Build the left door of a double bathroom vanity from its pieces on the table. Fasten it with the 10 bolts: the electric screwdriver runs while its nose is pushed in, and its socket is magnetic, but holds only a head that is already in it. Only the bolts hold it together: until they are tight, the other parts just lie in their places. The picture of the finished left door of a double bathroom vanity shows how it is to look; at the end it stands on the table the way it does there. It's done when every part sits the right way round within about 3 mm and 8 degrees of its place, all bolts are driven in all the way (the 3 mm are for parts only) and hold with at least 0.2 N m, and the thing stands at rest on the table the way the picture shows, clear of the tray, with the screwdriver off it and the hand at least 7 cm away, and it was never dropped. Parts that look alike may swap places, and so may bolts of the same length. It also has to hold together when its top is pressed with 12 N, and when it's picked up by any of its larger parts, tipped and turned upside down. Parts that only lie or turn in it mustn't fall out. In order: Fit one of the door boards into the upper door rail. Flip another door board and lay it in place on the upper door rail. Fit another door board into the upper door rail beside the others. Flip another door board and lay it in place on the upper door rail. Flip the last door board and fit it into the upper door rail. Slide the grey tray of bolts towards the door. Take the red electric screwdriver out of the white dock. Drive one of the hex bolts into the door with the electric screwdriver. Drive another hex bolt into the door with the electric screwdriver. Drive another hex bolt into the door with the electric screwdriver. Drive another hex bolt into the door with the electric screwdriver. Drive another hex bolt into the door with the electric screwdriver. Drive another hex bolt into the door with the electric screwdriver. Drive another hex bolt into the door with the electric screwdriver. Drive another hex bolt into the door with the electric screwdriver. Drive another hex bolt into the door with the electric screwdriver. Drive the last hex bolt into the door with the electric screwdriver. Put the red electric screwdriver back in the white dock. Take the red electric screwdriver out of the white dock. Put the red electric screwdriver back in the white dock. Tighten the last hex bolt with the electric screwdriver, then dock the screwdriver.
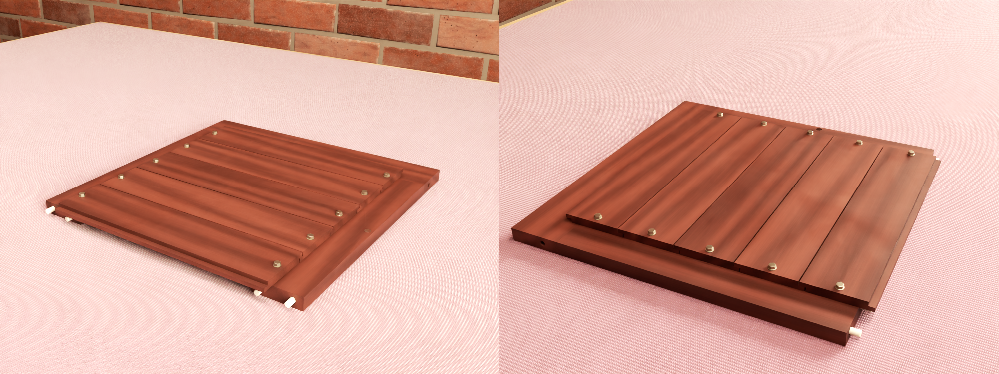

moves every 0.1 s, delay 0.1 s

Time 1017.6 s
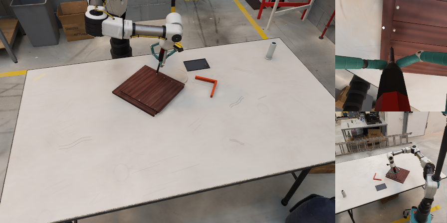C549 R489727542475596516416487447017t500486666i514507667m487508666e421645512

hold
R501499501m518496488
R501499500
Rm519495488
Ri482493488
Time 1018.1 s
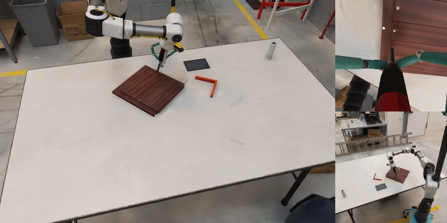C549 R489727542475595516416487447017t500487666i514508667m486509666e421646512

R500498500
R500497501500500499500
R497496503498500497500
R494496505497500494500t500506497
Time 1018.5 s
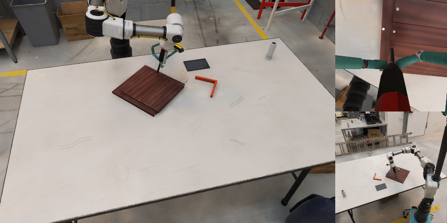C549 R489727542475596516416487447017t500486666i514508667m486508667e421646512

R491497507495500492500
R490497508494500491500
R490497508494500491500
R491497508494500492500i482494488
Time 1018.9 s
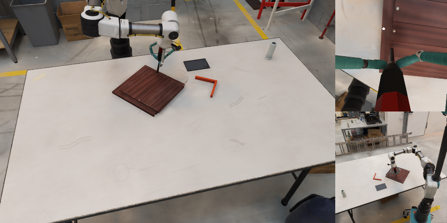C549 R488727543482598512415491448017t500486666i514508667m486508667e416646512

R491497507494500492500
R491498507494500492500
R492499507495500493500
R494500506496500494500i481494488
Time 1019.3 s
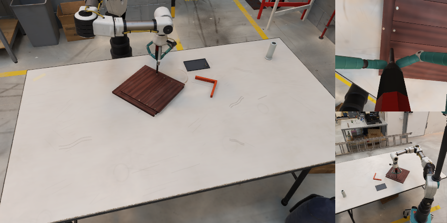C549 R486727544491599505415495448017t500486666i514508667m486508667e409646511

R496500504
R498501503
hold
R499500502
